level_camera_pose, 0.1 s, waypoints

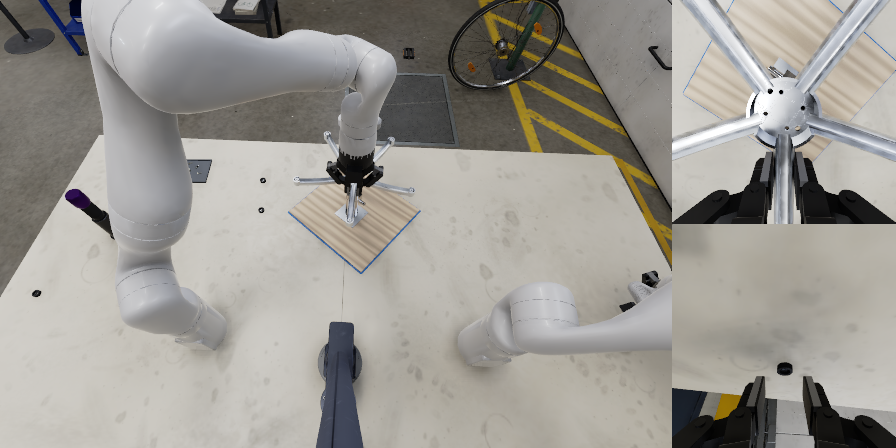R 776 750 219, 49 87 10, -20 0 98, 32. L 42 613 466, 0 100 0, 99 0 -12, 16. Camera 1570, 0 86 51, 100 0 0
R694688305549587510480500598032 L511653367500600500599500488016

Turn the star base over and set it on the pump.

R694688305548587510479500598032 L511654367500600500599500488000
